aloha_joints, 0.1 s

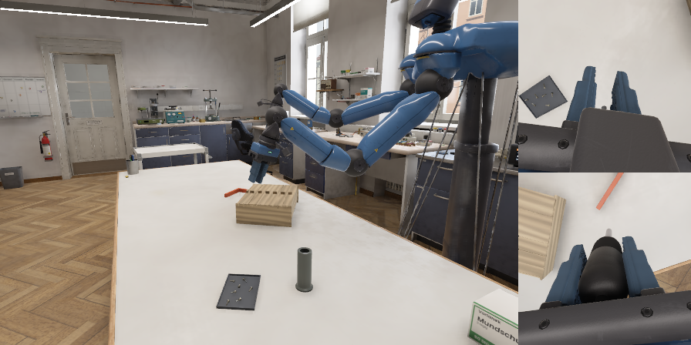R joints -3 64 60 6 -106 154, 778 -165 338, 28 12 -95, 51 -86 4, 38. L joints 21 40 88 0 -108 -54, 657 424 236, 31 12 -94, -51 -82 -27, 21. Torso joints 635. Base. Camera 326 1399 501, 30 -93 -23, -95 -30 -2
[0.362, 0.691, 1.538, 0.003, -1.882, -0.945, 0.22, -0.048, 1.113, 1.045, 0.109, -1.853, 2.689, 0.40, 0.635, 0.000, 0.000, 0.000]

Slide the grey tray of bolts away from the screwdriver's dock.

[0.381, 0.687, 1.540, 0.016, -1.881, -0.954, 0.22, -0.066, 1.108, 1.077, 0.096, -1.873, 2.700, 0.30, 0.636, 0.014, -0.021, -0.043]
